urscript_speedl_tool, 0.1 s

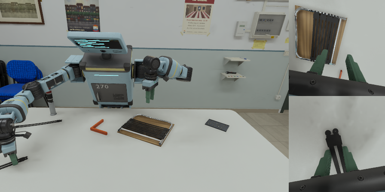R -644 641 655, 0 100 1, 61 1 -80, 27. L 40 379 870, 0 100 0, -46 0 -89, 44. Base. Camera 654, 1 38 92, 100 -2 0

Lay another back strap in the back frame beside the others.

speedl(in_tool([0.007, -0.008, -0.030, 0.00, 0.00, 0.00]), a=5) # right
rq_move(215) # right
speedl(in_tool([0.000, 0.000, 0.000, 0.00, 0.00, 0.00]), a=5) # left
rq_move(154) # left
set_base([0.000, 0.000, 0.00])
